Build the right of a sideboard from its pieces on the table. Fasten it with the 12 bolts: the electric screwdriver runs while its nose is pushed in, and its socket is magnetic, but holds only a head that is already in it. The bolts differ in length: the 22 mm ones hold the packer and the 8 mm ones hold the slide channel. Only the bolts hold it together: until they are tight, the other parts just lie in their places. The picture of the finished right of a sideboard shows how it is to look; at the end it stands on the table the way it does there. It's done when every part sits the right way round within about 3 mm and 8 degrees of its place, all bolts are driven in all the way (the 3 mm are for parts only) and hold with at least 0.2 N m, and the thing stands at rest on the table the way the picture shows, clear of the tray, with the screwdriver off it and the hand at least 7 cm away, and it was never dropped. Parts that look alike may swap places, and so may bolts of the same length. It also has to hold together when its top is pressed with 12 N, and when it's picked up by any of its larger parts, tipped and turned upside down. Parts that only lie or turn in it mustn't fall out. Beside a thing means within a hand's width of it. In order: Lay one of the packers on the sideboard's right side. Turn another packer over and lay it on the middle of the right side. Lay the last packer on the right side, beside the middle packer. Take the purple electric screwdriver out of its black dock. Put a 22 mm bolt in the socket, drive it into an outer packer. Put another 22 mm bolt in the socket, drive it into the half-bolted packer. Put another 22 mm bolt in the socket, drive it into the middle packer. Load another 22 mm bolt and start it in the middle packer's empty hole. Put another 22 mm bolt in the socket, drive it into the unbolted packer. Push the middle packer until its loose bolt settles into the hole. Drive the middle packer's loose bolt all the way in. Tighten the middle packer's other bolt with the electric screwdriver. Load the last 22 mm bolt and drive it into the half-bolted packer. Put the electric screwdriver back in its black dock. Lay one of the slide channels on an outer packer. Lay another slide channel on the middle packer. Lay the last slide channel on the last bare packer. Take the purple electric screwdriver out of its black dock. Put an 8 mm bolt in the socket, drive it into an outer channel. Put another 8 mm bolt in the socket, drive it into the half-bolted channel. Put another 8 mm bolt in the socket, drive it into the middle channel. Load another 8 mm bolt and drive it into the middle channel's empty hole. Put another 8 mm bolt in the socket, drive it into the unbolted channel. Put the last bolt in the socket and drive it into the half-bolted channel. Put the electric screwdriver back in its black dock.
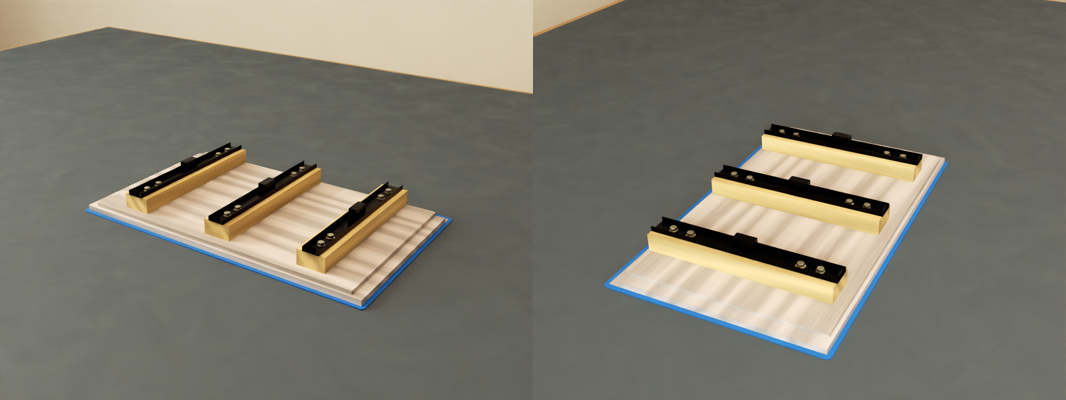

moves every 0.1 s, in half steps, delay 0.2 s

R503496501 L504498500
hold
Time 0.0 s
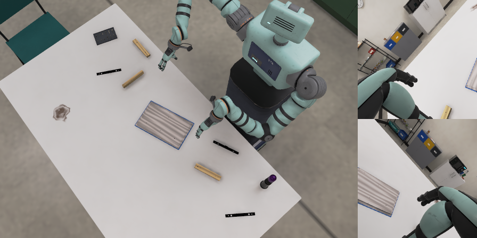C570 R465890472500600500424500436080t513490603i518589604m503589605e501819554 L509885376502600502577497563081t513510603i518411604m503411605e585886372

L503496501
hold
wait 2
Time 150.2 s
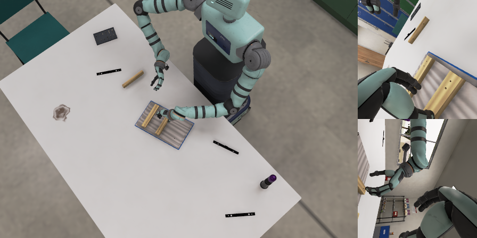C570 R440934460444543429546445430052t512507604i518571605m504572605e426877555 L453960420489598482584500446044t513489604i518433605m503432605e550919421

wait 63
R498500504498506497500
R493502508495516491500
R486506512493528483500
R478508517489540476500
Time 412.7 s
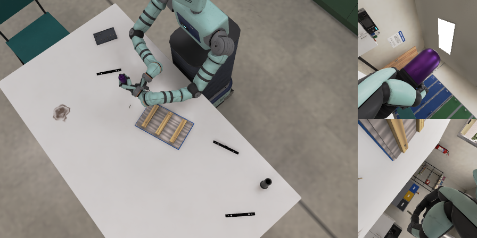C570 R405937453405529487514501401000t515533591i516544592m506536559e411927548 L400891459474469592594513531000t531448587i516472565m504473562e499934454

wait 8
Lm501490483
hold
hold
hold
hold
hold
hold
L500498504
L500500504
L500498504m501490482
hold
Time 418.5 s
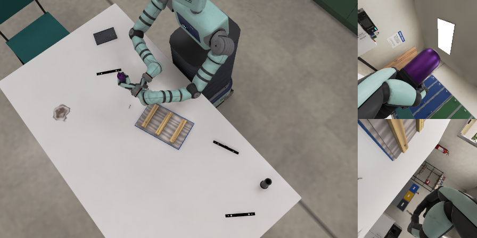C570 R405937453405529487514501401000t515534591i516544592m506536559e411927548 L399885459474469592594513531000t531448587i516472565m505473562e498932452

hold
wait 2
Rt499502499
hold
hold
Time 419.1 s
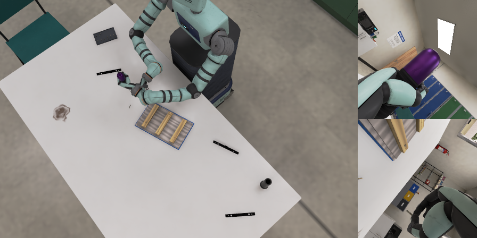C570 R405937453405529487514501401000t515534591i516544592m506536559e411927548 L399885459474469592594513531000t531448587i516472565m505473562e498932452

hold
hold
hold
hold
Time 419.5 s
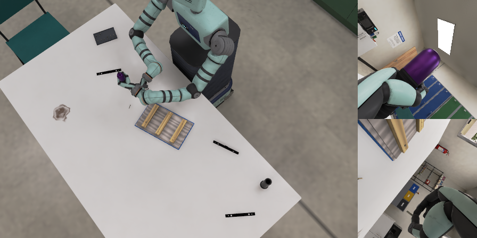C570 R405937453405529487514501401000t514534591i516544592m506536559e411927548 L399885459474469592594513531000t531448587i516472565m505473562e498932452

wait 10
Lm500490482
hold
hold
hold
hold
hold
Ri501498498
hold
hold
hold
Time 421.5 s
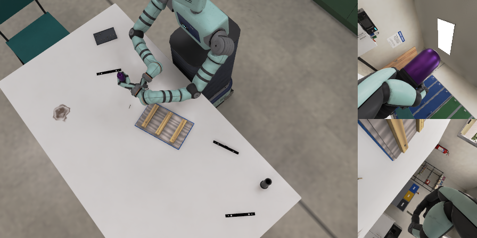C570 R405937453405529487514501401000t514534591i516545592m506536559e411927548 L399885459474469592594513531000t531448587i516472565m504473562e498932452

Rt501501499
hold
hold
hold
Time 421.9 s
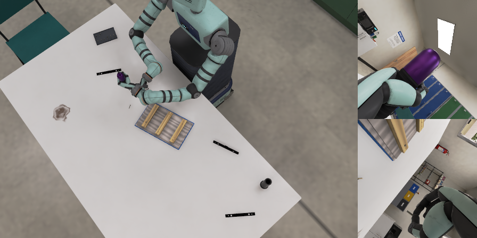C570 R405937453405529487514501401000t514534591i516545592m506536559e411927548 L399885459474469592594513531000t531448587i516472565m504473562e498932452

Ri500498499
hold
hold
hold
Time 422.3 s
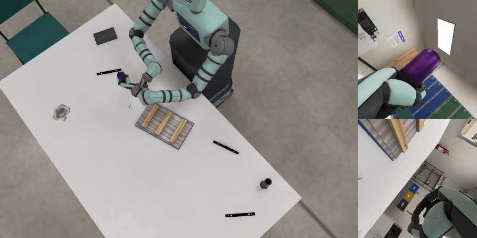C570 R405937453405529487514501401000t515533591i516544592m506536559e411927548 L399885459474469592594513531000t531448587i516472565m504473562e498932452

hold
hold
Lm501490483
hold
hold
hold
hold
hold
Li502490477
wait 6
L501496502
L494502501498492497500
L483512503497482490500
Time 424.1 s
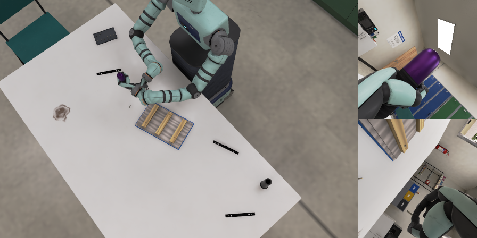C570 R405937453405529487514501401000t515533591i516544592m506536559e411927548 L399885459474469592594513531000t531448587i517472565m505473562e498932452

L484516504499482489500m500490482
L490514503498488492500
L498512504498494497500i501490476
L500512504499498498500
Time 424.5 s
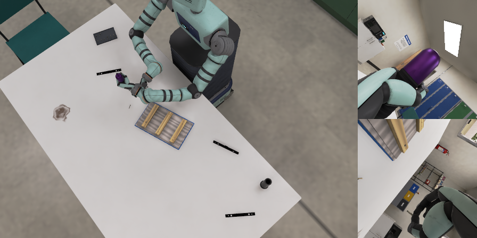C570 R405937453405529487514501401000t515533591i516544592m506536559e411927548 L396889459463472588591508541000t531448587i517472565m505473562e500933452

L502506503
hold
hold
hold
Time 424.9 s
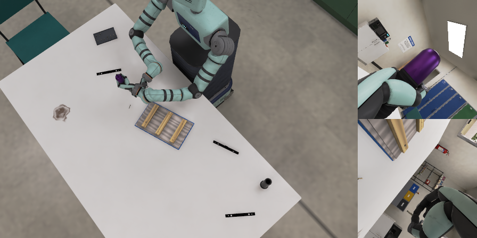C570 R405937453405529487514501401000t515533591i516544592m506536559e411927548 L395892459461472588591507542000t531448587i516472565m504473562e500935453

hold
hold
hold
Lm501490482
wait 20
L502498503
L504502502
L504502502
hold
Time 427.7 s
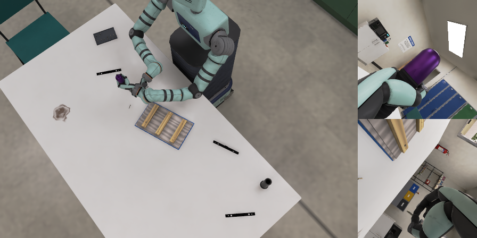C570 R405937453405529487514501401000t515533591i516544592m506536559e411927548 L395892459461472588591507542000t531448587i516472565m505473562e500935453

Lm500490482
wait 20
L502498503m501490482
L503500505
L503500505
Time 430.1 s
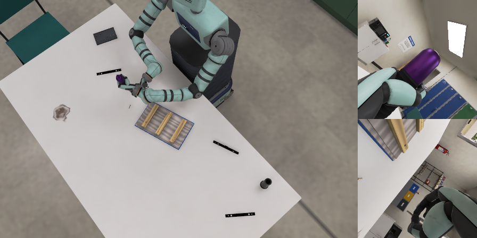C570 R405937453405529487514501401000t515533591i516544592m506536559e411927548 L396893459461472588591507542000t531448587i516472565m504473562e500935454

hold
hold
L503496501
L503494501
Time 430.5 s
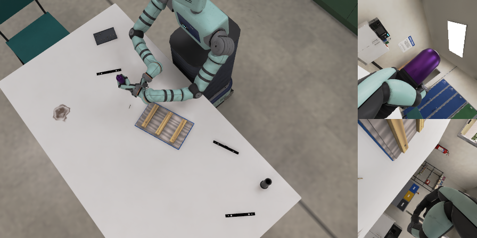C570 R405937453405529487514501401000t515533591i516544592m506536559e411927548 L396893459461472588591507542000t531448587i516472565m505473562e501935454

L501490502
L501484502
L501478502
L500474500
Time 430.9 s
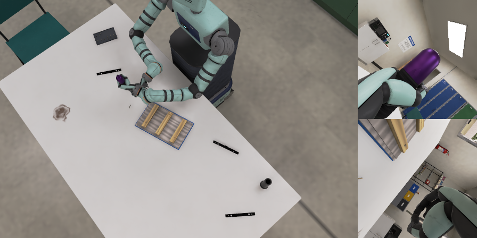C570 R405937453405529487514501401000t515533591i516544592m506536559e411927547 L396892459461472588591507542000t531448587i516472565m505473562e501935453

L500474500
L500476500
L501476502
L501480502
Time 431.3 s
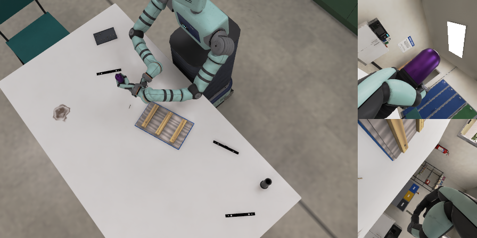C570 R405937453405529487514501401000t515533591i516544592m506536559e411927548 L395888458461472588591507542000t531448587i516472565m505473562e500933451

L501486502
hold
hold
hold
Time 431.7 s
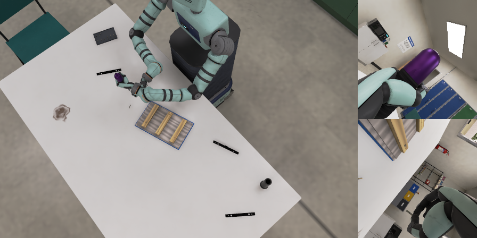C570 R405937453405529487514501401000t515533591i516544592m506536559e411927548 L395886458461472588591507542000t531448587i516472565m505473562e499931450

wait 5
Rt499502500
hold
hold
hold
hold
